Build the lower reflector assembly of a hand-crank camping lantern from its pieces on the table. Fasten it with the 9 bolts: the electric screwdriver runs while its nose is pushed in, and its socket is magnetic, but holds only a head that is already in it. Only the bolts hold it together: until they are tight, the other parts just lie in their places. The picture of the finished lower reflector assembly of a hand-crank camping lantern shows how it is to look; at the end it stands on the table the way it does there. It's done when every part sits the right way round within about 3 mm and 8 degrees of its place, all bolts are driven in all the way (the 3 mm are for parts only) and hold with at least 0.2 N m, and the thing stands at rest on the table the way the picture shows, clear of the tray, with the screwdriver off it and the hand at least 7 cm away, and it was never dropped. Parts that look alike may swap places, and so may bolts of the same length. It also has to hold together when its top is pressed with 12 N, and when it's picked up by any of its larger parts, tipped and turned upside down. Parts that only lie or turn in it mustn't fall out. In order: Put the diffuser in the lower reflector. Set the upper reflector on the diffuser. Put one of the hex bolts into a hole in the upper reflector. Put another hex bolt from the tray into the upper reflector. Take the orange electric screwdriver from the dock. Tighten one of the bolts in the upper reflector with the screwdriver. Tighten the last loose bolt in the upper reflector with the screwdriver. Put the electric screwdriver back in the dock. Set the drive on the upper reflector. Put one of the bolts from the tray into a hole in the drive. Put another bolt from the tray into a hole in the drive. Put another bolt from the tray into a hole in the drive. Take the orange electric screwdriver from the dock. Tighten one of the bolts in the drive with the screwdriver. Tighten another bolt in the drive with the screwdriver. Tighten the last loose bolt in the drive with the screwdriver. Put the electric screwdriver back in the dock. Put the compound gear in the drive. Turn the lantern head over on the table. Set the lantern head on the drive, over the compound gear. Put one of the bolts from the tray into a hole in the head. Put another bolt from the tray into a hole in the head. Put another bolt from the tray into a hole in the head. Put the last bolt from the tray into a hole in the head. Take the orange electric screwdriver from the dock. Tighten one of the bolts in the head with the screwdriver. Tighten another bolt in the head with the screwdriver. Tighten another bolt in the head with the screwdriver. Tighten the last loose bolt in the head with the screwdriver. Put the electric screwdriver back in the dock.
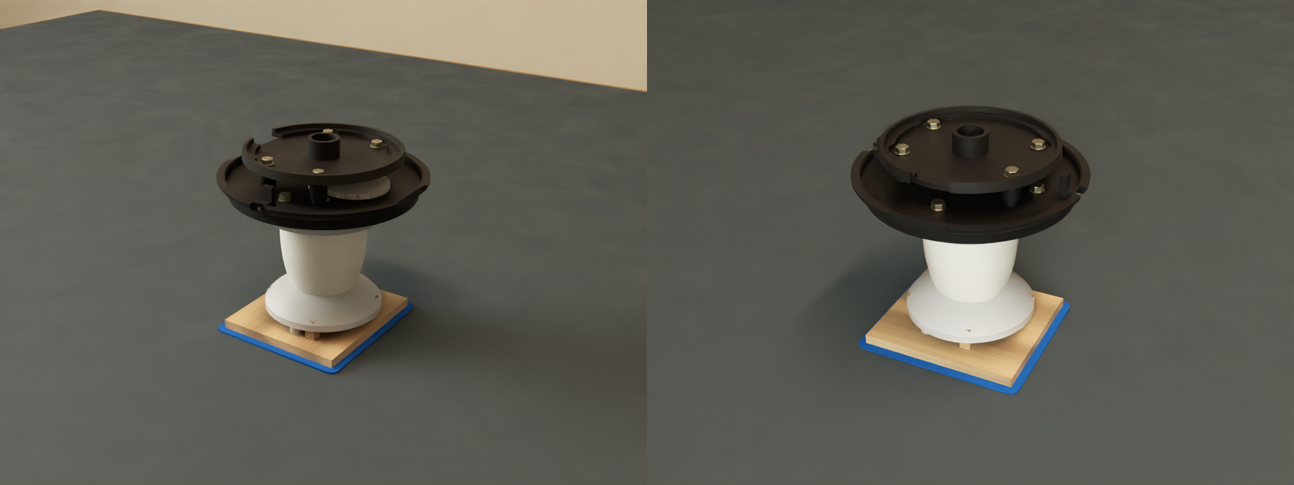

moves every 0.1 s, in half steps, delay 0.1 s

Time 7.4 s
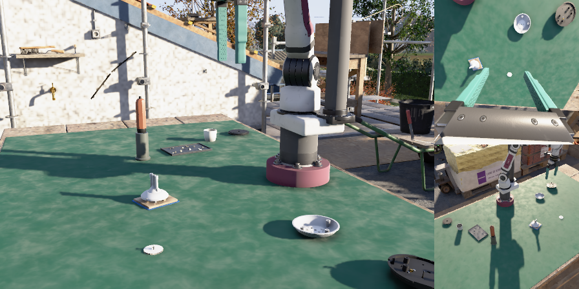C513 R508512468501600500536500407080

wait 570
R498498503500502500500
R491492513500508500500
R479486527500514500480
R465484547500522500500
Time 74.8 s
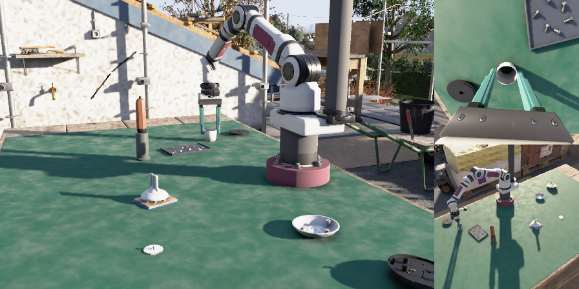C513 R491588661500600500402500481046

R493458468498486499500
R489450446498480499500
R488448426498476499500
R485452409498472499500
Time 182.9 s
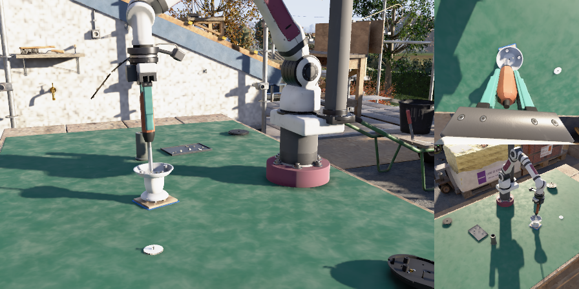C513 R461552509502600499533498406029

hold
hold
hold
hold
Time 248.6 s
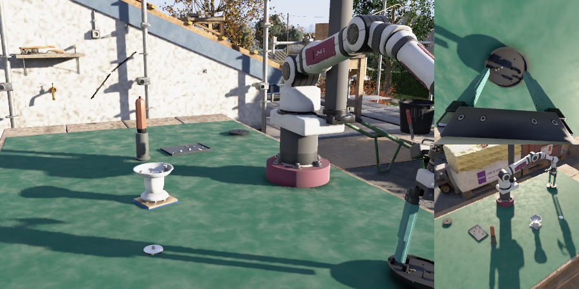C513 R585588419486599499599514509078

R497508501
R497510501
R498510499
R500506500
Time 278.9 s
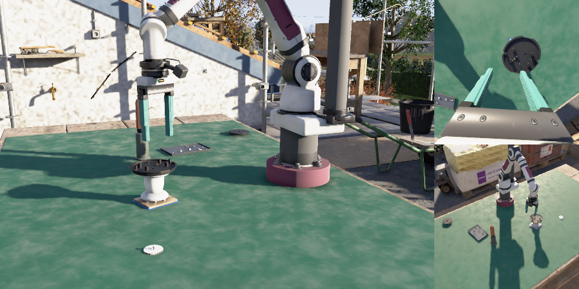C513 R466559524501600500423501437047

R517500609504580498464
R516506611505580496500
R518510612505580496500
R518512612505578496500
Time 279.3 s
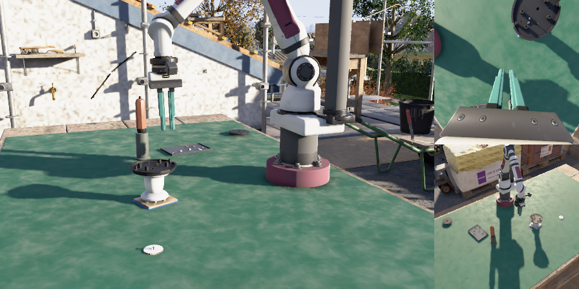C513 R469560547503600500401504490011

R518516612505578496500
R516518611507576497500
R518520612507576497500
R516522611507576497500
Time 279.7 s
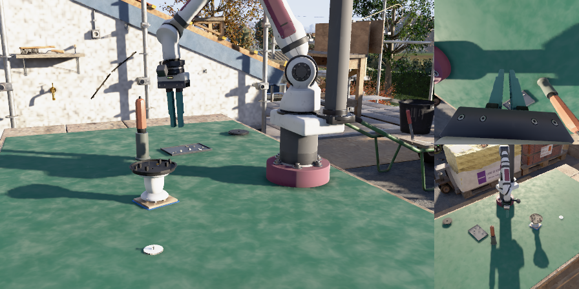C513 R473563570506600499411506545011

R516524611507576497500
R514528610505576496500
R516532608506576495500
R517536606508576496500
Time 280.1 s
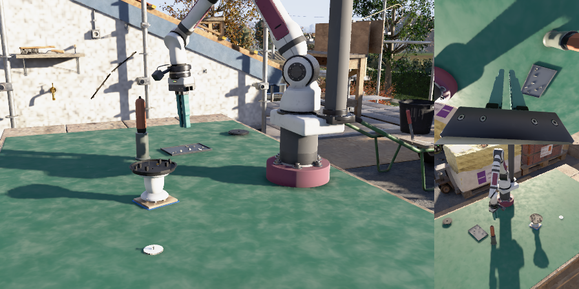C513 R476569593509600497448507585011

R516540603508576496500
R516546601508576496500
R515554595508574496500
R512562581509568497500
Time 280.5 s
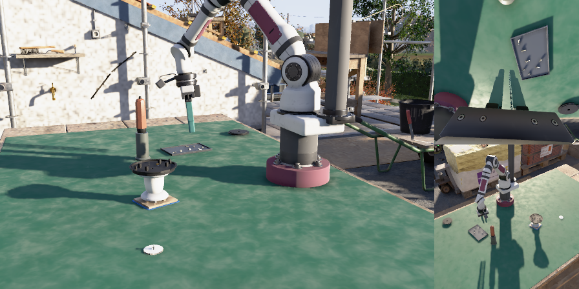C513 R480579614511599495501505600011

R508564566507560497500
R505556545506544499500
R503544527506528499500
R501528513506514499500
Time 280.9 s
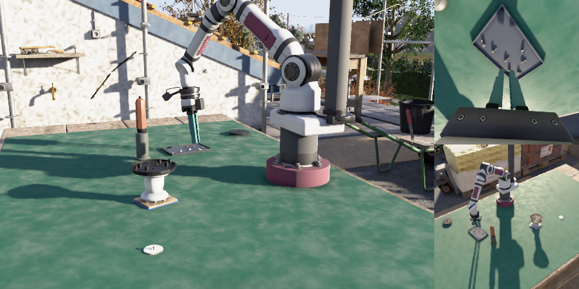C513 R481590624511599495534501594011

R499514504
hold
hold
hold
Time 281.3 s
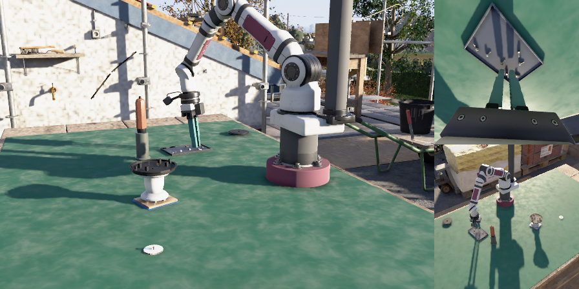C513 R481592624511599496536500593011

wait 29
R500502500
R502504501
R502506501500502500500
R502508501
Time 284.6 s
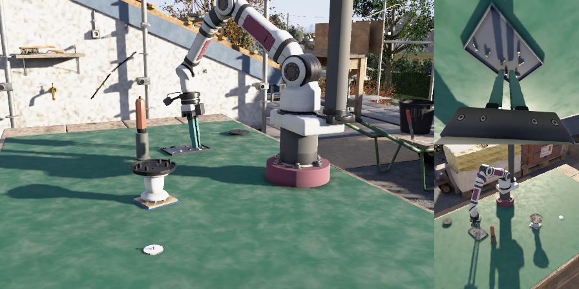C513 R481593624511599496537500593011

R500508500
R500508500
R500506500
hold
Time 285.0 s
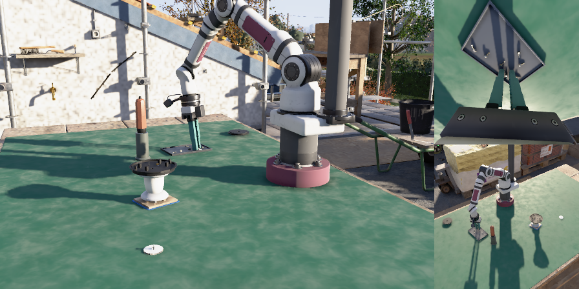C513 R481594624511599496537500593011

hold
R500502500500500500489
hold
hold
hold
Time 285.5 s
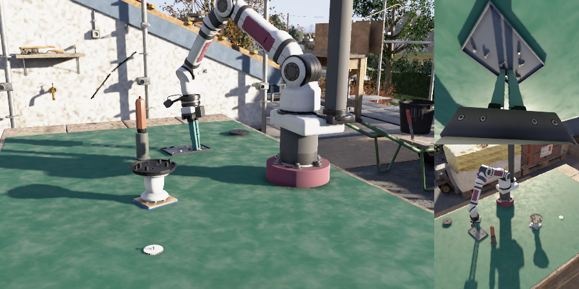C513 R481594624511599496537500593006

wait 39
R500500500
R500496500
R499486497499498502500
R496470488495492504500
R494458474491486506500
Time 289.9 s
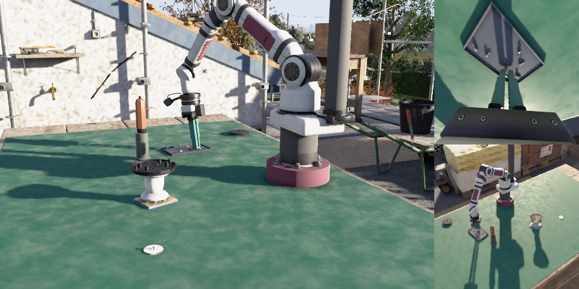C513 R481591623510599495534501594006

R490448452486478510500
R487442430482470512500
R482444413477462513500
R479450400473456515500
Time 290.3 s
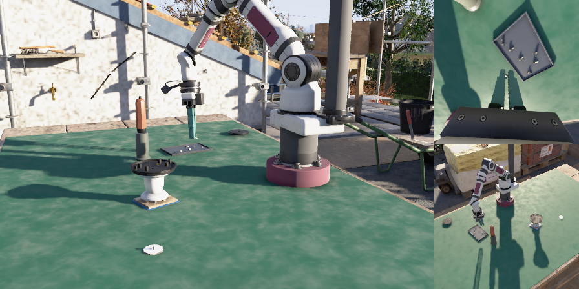C513 R478580610503599486513514598006

R478458395469454517500
R477464392469454517500
R477470389469454520500
R481472387468454522500
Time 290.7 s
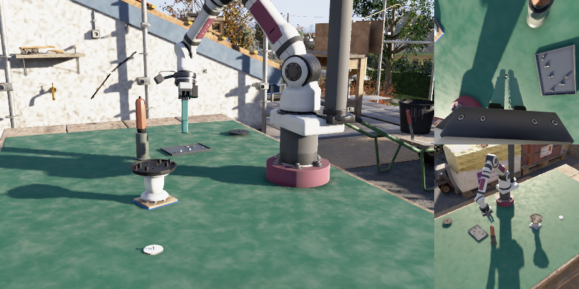C513 R473572588499594467478532592006

R481474387467454523500
R479476386469454524500
R479478386467454526500
R480480384466456528500
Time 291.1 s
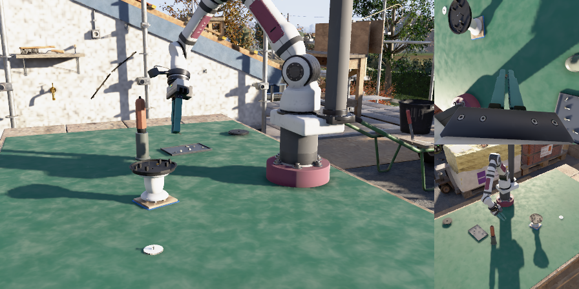C513 R469567564498585447443543570006

R480482384466458528500
R479484386467458531500
R481486387466460532500
R481488387465462534500
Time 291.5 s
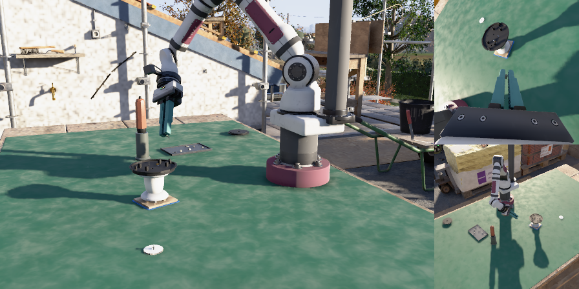C513 R464563540500570429417540539006

R479492386463464536500
R479496389465466537500
R481504390464470538500
R481512397464474538500
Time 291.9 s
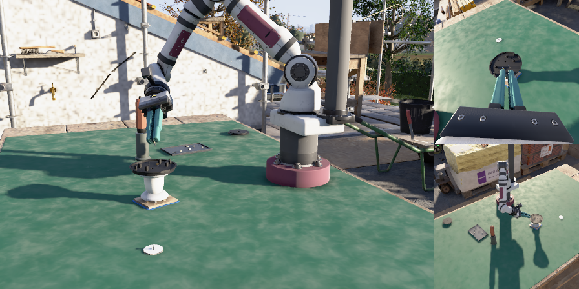C513 R460563516504552415403521508006

R485522412467480533500
R488526433472488527500
R491526457480494518500
R494522477489498509500
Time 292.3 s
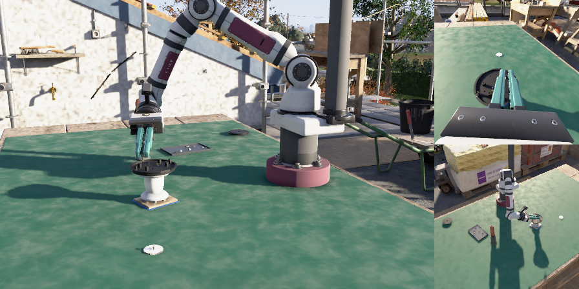C513 R457567502506535407400502495006

hold
R499506497
hold
hold
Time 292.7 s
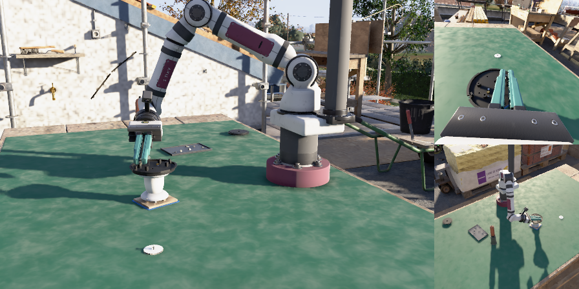C513 R457569500505534406400501495006

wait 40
R502500501
R502500501500498500500
R502502501
R500504500
R500504500
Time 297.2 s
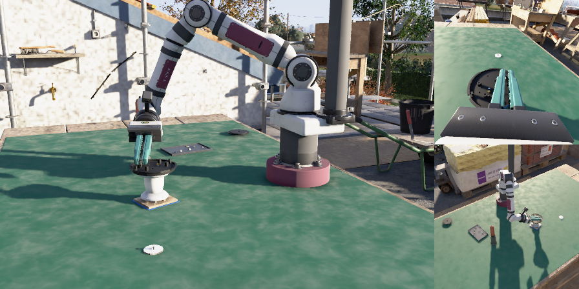C513 R457570501506534406400501494006

R500504500
R500504500
hold
hold
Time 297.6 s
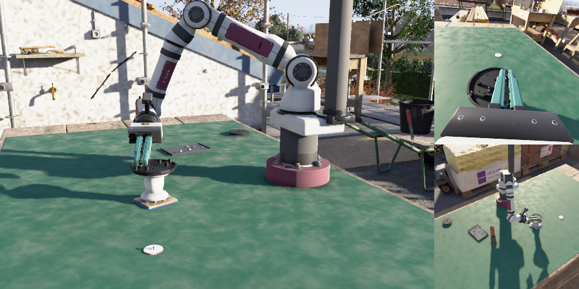C513 R457570501506534406400501494006

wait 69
R500500500500500500514
R500500500500500500504
hold
hold
hold
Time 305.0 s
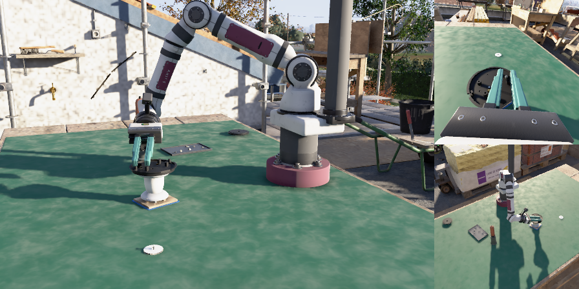C513 R457570501506534406400501494010

R500498500
R501494503
R499484504
R501474506502500501500
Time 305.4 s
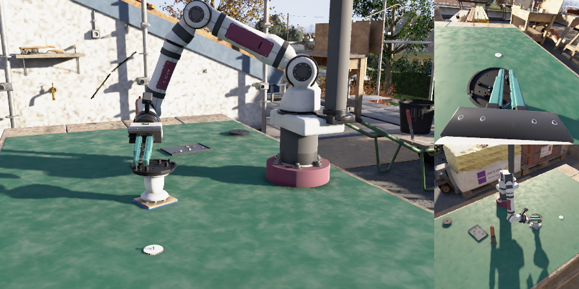C513 R457570501506534406400501494010

R504464519509498501500
R507458536518498502504
R511462558527500504500
R518472580533502501500
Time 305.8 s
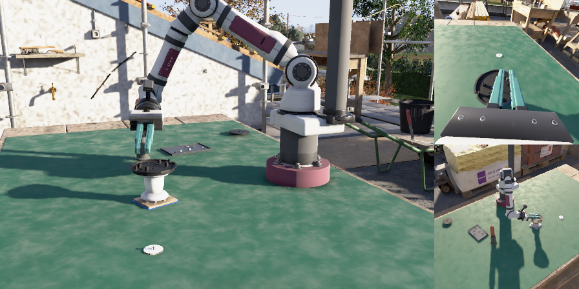C513 R458562506506542409400500493010

R521484597537504499500
R522494605540508498497
R522504610541510497500
R521510611541512494500
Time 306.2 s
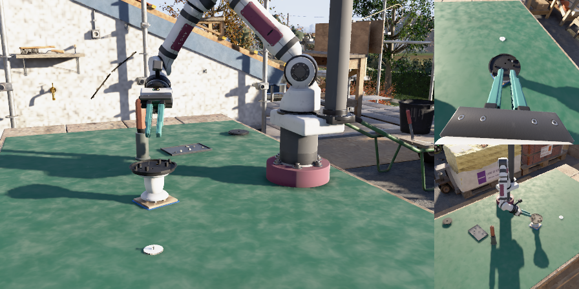C513 R463559527501565424400501499011

R521512611539514493500
R521514611539516493500
R522516612538516494500
R524518614538516494500
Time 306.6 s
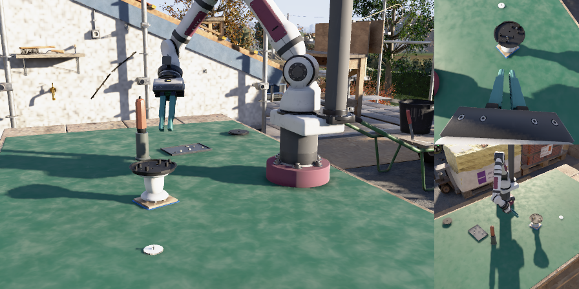C513 R467561550497583444401504511011

R524520614536516493500
R522522612535518492500
R522524612535518492500
R524524614535516492500
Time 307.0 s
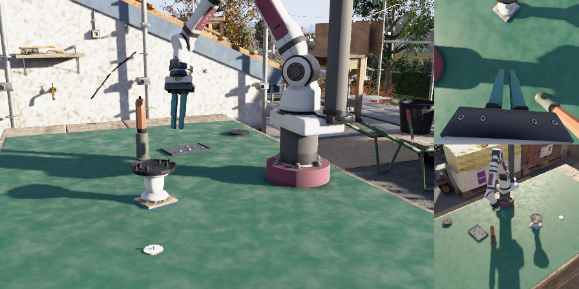C513 R472566574495594465403504525011

R525526612533516494500
R525528612532516493500
R523532611530516492500
R523536608529514493500
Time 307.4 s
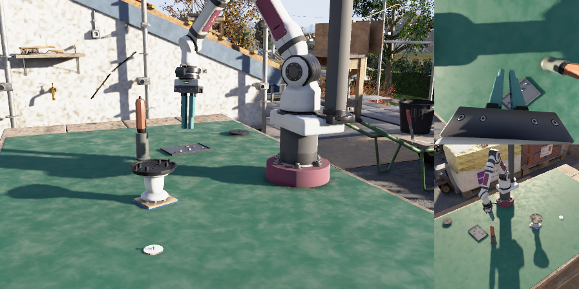C513 R478571597497599486407503537011

R523544604528512495500
R521550600526512494500
R520556587522510493500
R516558572517506492500
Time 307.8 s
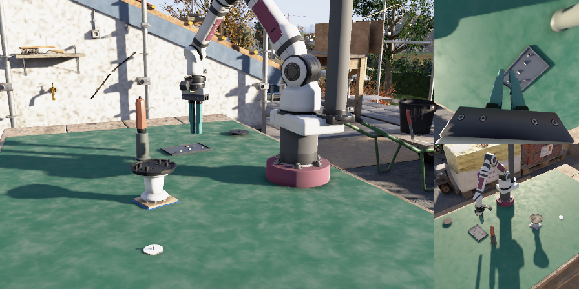C513 R483581618502600503411500545011

R510552548513504495500
R505544528509502497500
R503528514
R501514506
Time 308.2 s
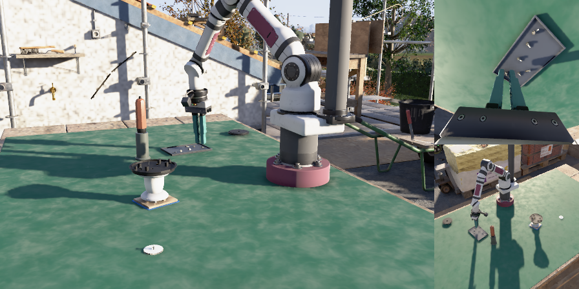C513 R485591627505599510412500548011

hold
hold
hold
hold
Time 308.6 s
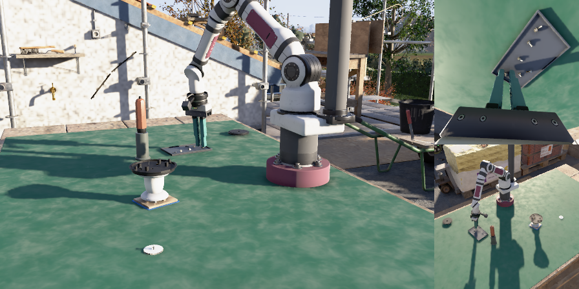C513 R485592628505599511412500548011

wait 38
R500502500
R500504500500498500500
R500506500
R501508498500498500500
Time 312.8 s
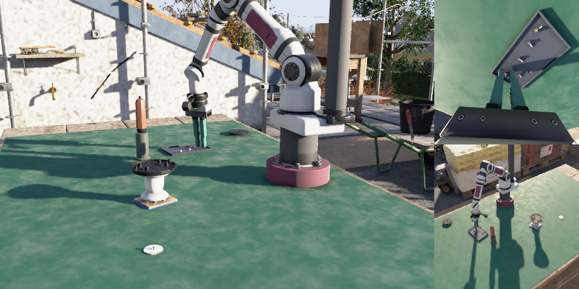C513 R485593628505599511412500547011

R501508498
R500508500
hold
R500502500
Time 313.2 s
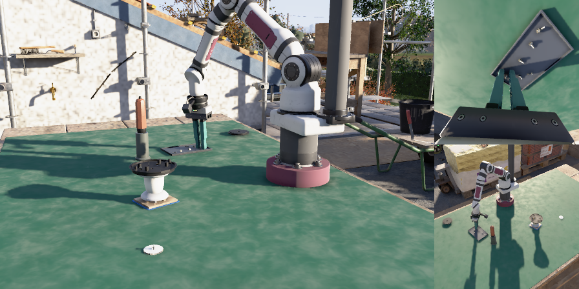C513 R485594628505599511411500546011

R500500500500498500489
hold
hold
hold
hold
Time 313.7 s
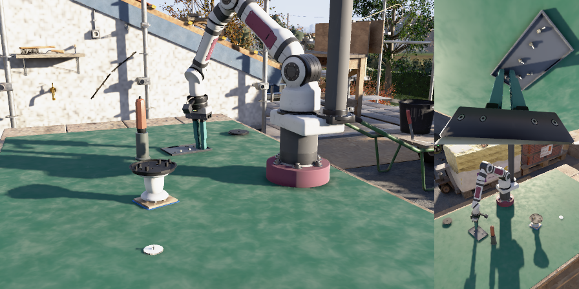C513 R485594628505599511411500546011

hold
hold
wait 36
R500498500
R500494500
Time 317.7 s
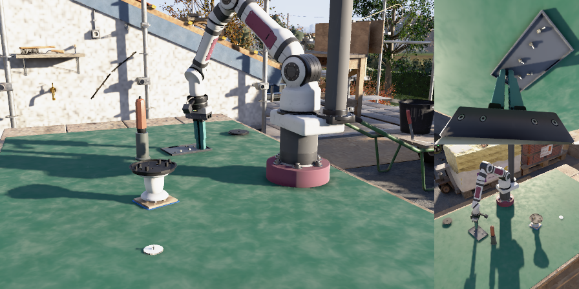C513 R485594628505599511411500546006

R499484494501492498500
R495468487501480496500
R488454475500464490500
R483446461501448484500
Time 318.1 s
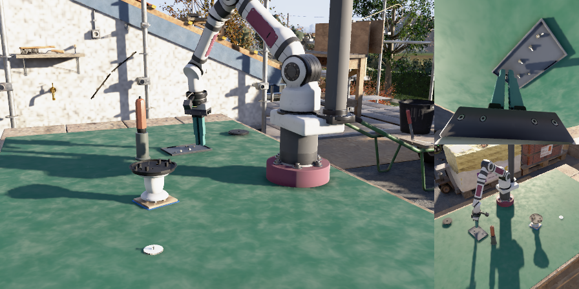C513 R484588625507599512405502532006

R479448449500436478500
R477454438500428476500
R476462430499426473500
R475466427498426472500
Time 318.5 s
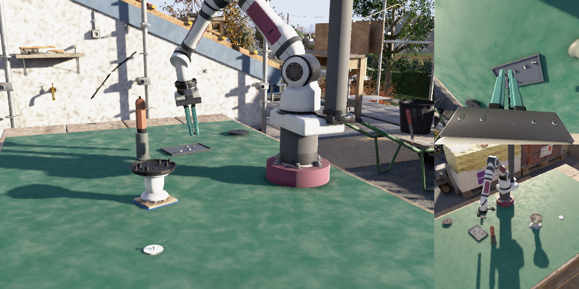C513 R479578612515597519403519483006

R476470425497426469500
R479474425499426470500
R480478423500428468500
R481480421501428467500
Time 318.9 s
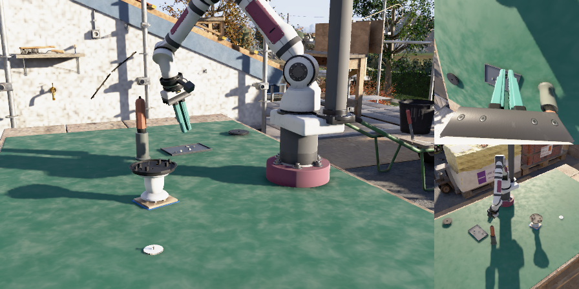C513 R474572596523593530432537437006

R482482420501428467500
R484484421502428465500
R484486421503430463500
R485486419506430463500
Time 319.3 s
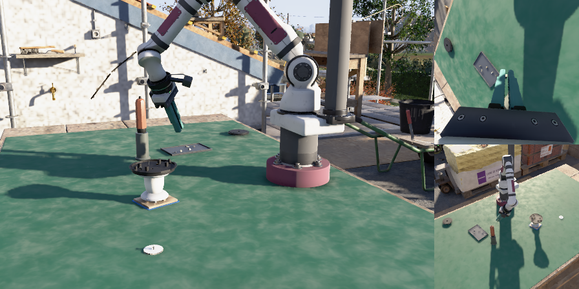C513 R471568580526585545483550415006

R487486416508430464500
R487486416509432462500
R490486416513432460500
R492488412516432460500
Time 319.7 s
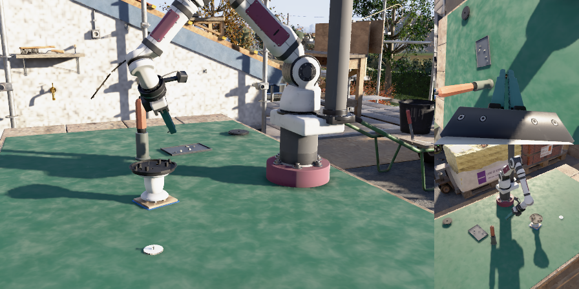C513 R468564562521574564540553425006

R495488409517434461500
R497490406518436459500
R499494402522438457500
R500498401527438458500
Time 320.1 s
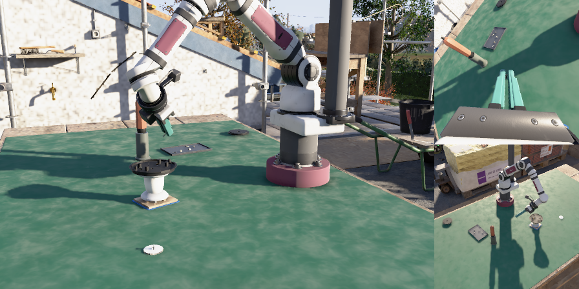C513 R467562543506560580582542462006

R503502400528440459500
R506508400531444458500
R509518406532452461500
R508526421529460464500
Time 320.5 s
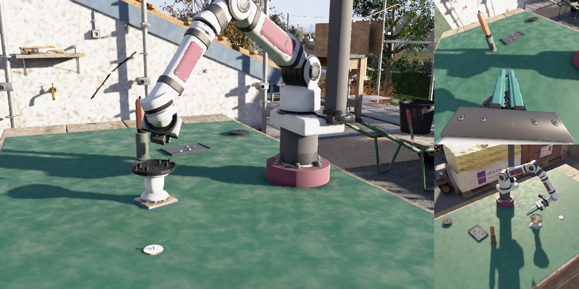C513 R468563522487542590598518506006

R508530442525470471500
R505528465517482483500
R502520482508492491500
R502512494503496495500
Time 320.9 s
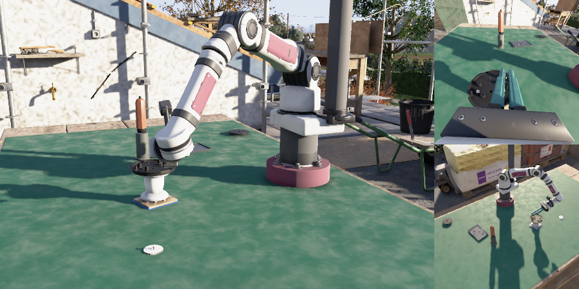C513 R469568514479532592598501521006

hold
R500502500
hold
hold
hold
